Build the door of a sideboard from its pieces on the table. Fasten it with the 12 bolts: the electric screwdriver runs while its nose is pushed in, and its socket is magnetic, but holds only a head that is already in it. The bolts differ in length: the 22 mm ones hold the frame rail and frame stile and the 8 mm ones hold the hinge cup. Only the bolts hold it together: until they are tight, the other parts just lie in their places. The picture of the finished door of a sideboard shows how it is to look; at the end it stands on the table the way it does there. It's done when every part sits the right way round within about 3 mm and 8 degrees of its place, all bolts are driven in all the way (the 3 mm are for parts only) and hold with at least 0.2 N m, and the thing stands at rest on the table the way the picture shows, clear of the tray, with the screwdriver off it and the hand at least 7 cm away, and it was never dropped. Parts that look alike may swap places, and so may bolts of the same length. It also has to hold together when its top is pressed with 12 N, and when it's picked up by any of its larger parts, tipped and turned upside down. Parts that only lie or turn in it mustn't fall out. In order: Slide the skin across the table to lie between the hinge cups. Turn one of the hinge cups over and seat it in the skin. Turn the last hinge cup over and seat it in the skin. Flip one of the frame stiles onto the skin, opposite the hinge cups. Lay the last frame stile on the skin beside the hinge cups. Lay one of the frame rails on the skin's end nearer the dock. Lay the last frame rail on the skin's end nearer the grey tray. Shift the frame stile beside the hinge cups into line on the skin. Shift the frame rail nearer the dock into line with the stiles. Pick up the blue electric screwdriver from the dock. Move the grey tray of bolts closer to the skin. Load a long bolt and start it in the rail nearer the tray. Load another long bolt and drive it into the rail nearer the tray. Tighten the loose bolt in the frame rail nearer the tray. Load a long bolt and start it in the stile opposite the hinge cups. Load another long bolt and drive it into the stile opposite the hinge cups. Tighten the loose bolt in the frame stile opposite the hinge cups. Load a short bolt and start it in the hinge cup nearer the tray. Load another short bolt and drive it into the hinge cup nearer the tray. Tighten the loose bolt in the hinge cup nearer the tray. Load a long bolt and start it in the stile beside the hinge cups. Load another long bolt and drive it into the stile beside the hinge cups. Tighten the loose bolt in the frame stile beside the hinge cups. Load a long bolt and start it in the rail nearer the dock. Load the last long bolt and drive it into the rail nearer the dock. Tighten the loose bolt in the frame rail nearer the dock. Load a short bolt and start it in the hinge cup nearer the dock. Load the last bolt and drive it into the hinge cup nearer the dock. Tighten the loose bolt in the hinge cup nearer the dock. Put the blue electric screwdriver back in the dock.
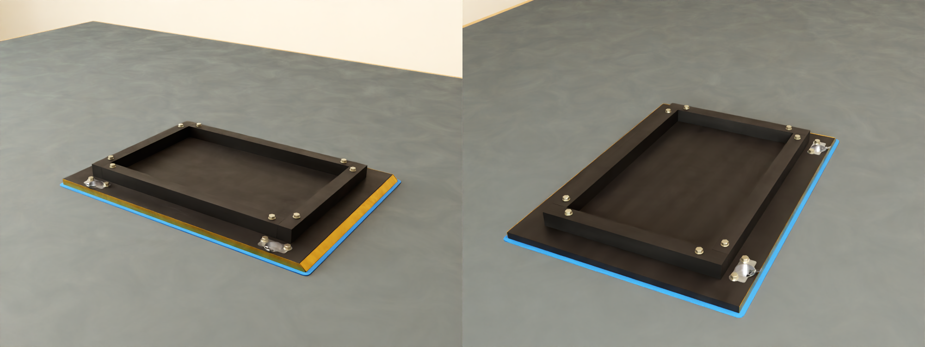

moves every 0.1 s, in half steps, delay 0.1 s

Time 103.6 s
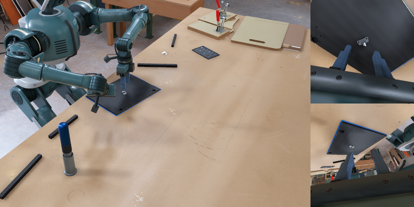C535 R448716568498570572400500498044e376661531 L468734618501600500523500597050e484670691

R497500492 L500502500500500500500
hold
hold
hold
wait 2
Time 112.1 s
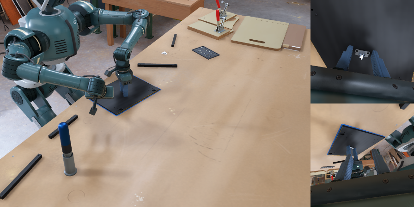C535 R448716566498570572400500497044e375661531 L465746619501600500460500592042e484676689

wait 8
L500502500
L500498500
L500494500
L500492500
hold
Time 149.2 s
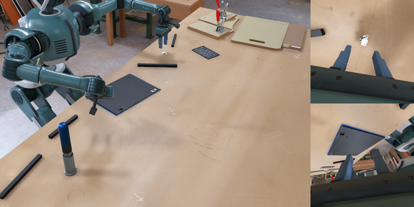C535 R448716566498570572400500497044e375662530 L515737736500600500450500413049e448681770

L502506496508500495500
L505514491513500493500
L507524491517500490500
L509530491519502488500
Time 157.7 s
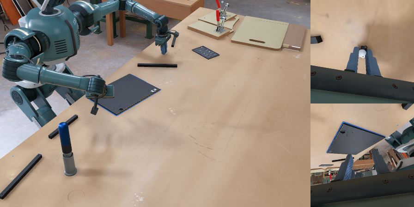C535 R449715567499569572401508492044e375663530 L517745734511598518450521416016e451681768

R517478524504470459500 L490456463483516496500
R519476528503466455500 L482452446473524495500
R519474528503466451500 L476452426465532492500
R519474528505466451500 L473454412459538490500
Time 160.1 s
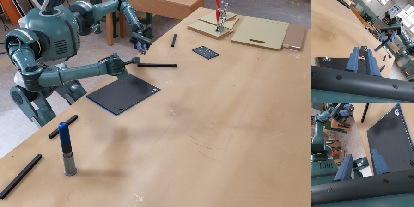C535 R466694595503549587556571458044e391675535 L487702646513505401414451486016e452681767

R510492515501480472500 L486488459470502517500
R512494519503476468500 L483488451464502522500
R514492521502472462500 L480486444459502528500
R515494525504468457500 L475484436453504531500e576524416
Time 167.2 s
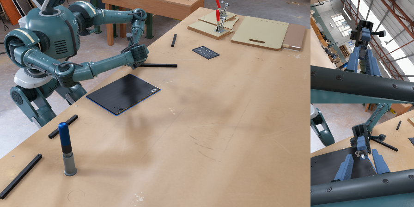C535 R477694619482550585580457542044e415683555 L477696621517450415442426532016e478692735

R497508510
R499506506
R499502506
hold
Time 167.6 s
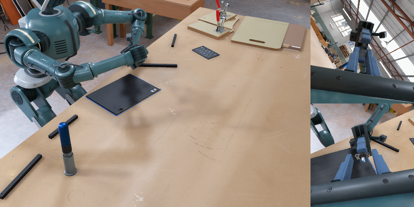C535 R476696621482550585580457542044e415684555 L477696621517450415442426532016e478692735

R500500500
hold
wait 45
R500500500500500498460
R500500500500500498460
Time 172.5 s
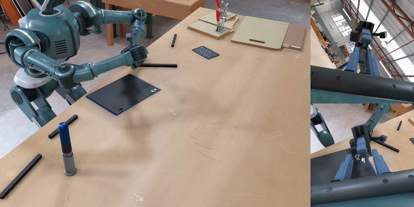C535 R476696621483550585580457542041e415684555 L477696621517450415442426532016e478692735

R500500500500500500460
hold
hold
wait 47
L500500500500500500515
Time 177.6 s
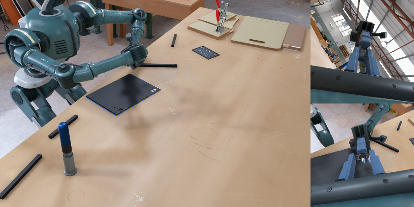C535 R476696621483550585580457542032e415684555 L477696621517450415442425532016e478692735

L500500500500500500512
hold
hold
L498502504
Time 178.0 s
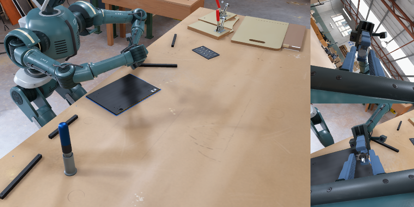C535 R476696621483551585580457542032e415684555 L477696621517450415442425532028e478692735

L497504508
L498510518502500500500
L499514530504498498500
R500502498496500500500 L507518546512498495500
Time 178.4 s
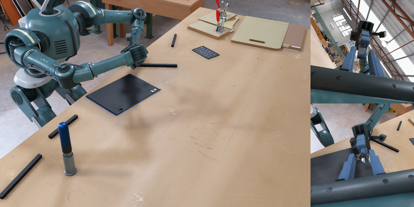C535 R476696621483550585580457542032e415684555 L476698625517451415441425531028e476692739

R497506492492500499500 L514520559521496492500
R494512481485498495500 L525516572531494487500
R489524467475498492500 L536512579542492482500
R485534453465496490500 L542510580546490479505
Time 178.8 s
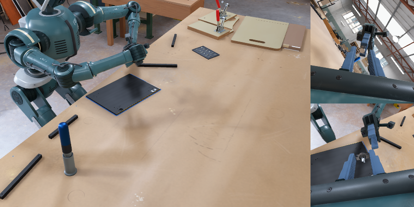C535 R475699617484560578578460548032e414682553 L482701640517470406433427511028e463685758

R482544446457496488500e480466478 L542508578546490479500
R484550441455496489500 L542510574544492481500e412490561
R485550447459496490500e480476480 L539510566539492484500
R485550453463496492500 L536512561535492486500e439506532
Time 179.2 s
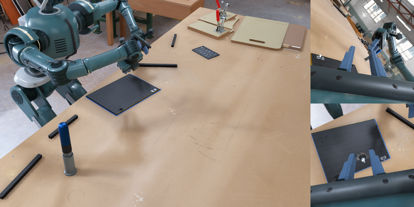C535 R472709606487582555574471561032e409677549 L491704656522498403424438484033e445681772

R487544455465496490500e482484486 L530506555533494489500
R487556455465496492500 L532514559536494494500e460486518
R487556455465496492500 L532516561538496498500
R487566453465496492500 L535524565541494504500
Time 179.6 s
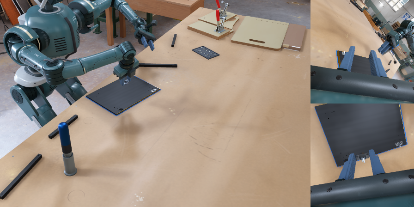C535 R469720596492595531570483569032e406675545 L498706668527521406421449466033e436678776

R489570449463496490500e485496487 L536526573547496511500
R489576449463496490500 L536532579552496517500e498456496
R490568457469496491500e489504493 L539536582554494521500
R491556471477498494500 L536540581555490523500e515492490
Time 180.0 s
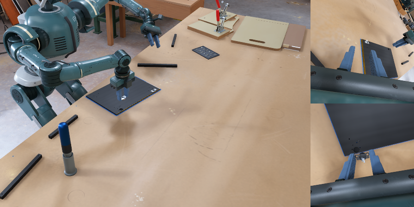C535 R466736585498600506567497574032e403677543 L506713685525557422428457445033e435669776

R496530484e498500498 L532534575551486523500
R495522494496500500500 L527540566545480526500e527518487
R500506498498500498500e500496500 L522536554541472526500
L515542547537466528500e535540484
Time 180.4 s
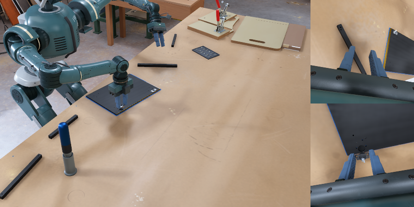C535 R465741583500600500567500575032e403678543 L512721699521584450445468423033e441669773

R502496500e500492502 L514536541535462527500
L510542537535460527500e544560477
Re502494502 L510536537535460527500e547568473
L510534543541454532500e558582462
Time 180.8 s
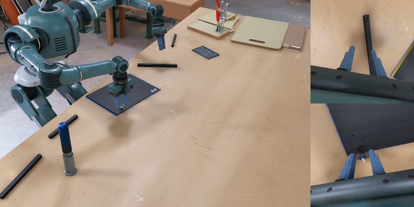C535 R465741584500600500567500574032e403678543 L514729708515596476473480406033e449679770

L508530535535460527500
L505522526524472520500e535540470
Re502492502 L502516518518480514500
L501516512511488509500e514520484
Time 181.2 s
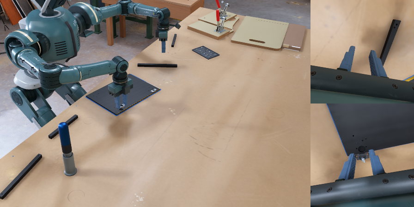C535 R465741583500600500567500574032e403677543 L516735714502600498499498400033e457689763

R500500500 L500506504506496503500
hold
L500498500500500500500
hold
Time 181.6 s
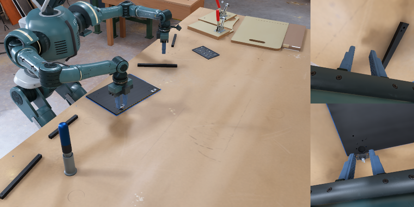C535 R466741583500600500567500575032e403677543 L516735714500600501501501400033e458690762

L500500500
hold
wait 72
R500500500502500502500
R494508505509500509500
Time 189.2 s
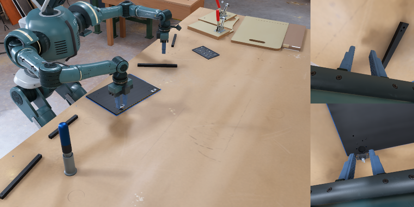C535 R465741583500600500567500575032e403677543 L516735714500600500501500400033e458690762

R491514509514500517500
R493518509514498517500
R495516507509498511500
R496514504505500506500
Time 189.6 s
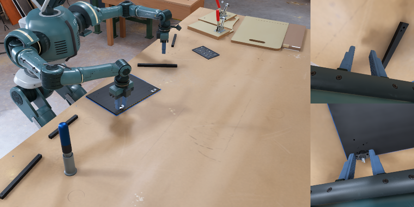C535 R464744585490599509566500575032e404680544 L516736714500600500501500400033e458690762

R500510502
R502506498
R504504498
R504504496
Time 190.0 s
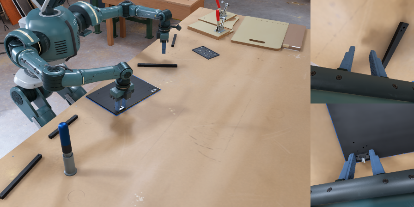C535 R464745585488599510566500575032e405681544 L516735715500600500501500400033e458690762

R502502496500500498500
R502504498495500492500
R500502498489500489500
R500500500486500485500
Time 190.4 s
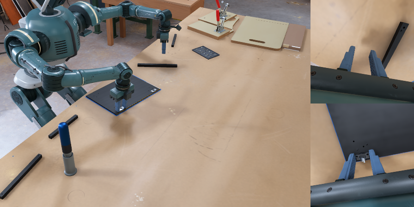C535 R464746585492599508566500575032e404681543 L516735715500600500501500400033e458690762

R502500500488500485500
R500502500493500491500
R500502500496500496500
R500504500498500498500
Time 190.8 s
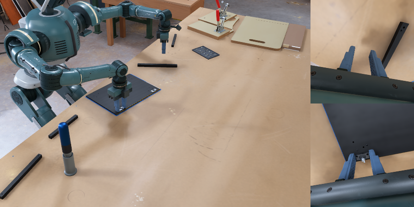C535 R464746585500600500566500575032e403679543 L516735714500600500501500400033e458690762

hold
hold
hold
hold
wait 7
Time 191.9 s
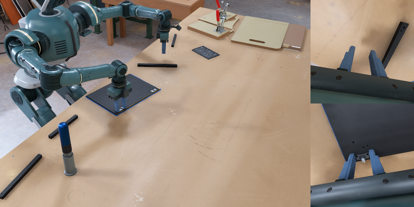C535 R464746585501600500566500575032e403679543 L516735715500600500501500400033e458690762

hold
hold
hold
hold
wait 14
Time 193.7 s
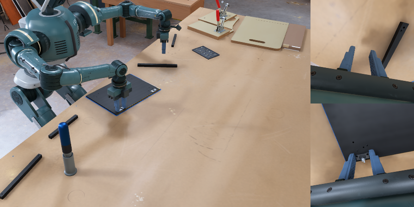C535 R464746585501600500566500575032e403679543 L516735715500600500501500400033e458690762

hold
hold
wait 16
R500504500500500500514
R500502500500500500510
